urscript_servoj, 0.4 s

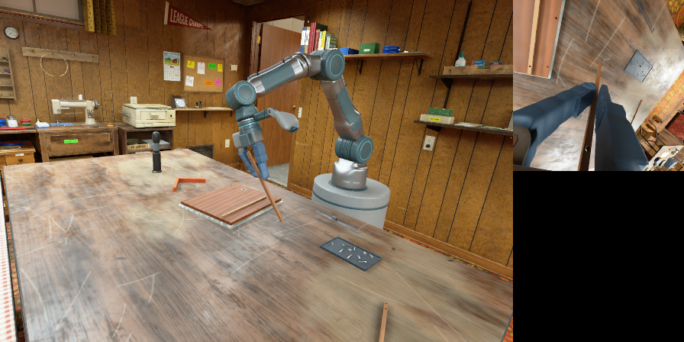R joints 6 33 82 21 77 -28, 606 31 951, -14 36 -92, -23 89 39, 6. Torso joints 54. Base. Camera 1202 640 1213, -65 -70 -28, -74 66 7
servoj([0.0970, 0.5691, 1.4278, 0.3646, 1.3409, -0.4825])
rq_move(237)
set_torso([0.054])
set_base([0.000, 0.000, 0.0000])

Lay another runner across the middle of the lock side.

servoj([0.2119, 0.5612, 1.5121, 0.5615, 1.3281, -0.4387])
rq_move(243)
set_base([0.000, 0.000, 0.0001])
